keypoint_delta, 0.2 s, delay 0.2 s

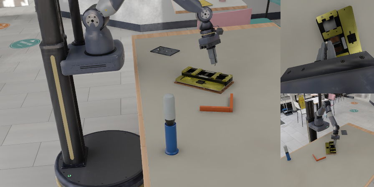R 295 668 1637, 17 95 -25, -66 -7 -75, 6. Base. Camera 763, -4 44 90, 100 8 0

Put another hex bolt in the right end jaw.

R513519441532481468537484480 B500500500
